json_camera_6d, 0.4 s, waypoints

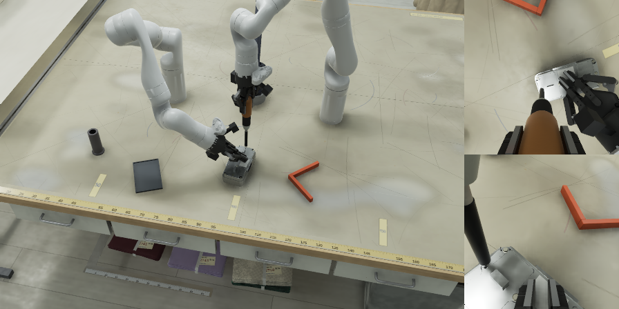R 31 7 1737, 74 39 54, 30 53 -79, 12. L 49 -170 1647, 2 70 72, -60 58 -55, 36. Camera 1328, -1 -69 -72
{"right": {"position": [0.031, 0.007, 1.737], "rotation": [0.598, -0.754, -0.272, 0.302, 0.527, -0.795], "gripper": 0.012}, "left": {"position": [0.049, -0.170, 1.647], "rotation": [0.799, 0.418, -0.433, -0.601, 0.583, -0.546], "gripper": 0.036}}

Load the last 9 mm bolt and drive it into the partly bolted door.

{"right": {"position": [0.030, 0.015, 1.744], "rotation": [0.607, -0.748, -0.268, 0.298, 0.527, -0.796], "gripper": 0.012}, "left": {"position": [0.047, -0.166, 1.652], "rotation": [0.798, 0.419, -0.433, -0.602, 0.584, -0.545], "gripper": 0.000}}
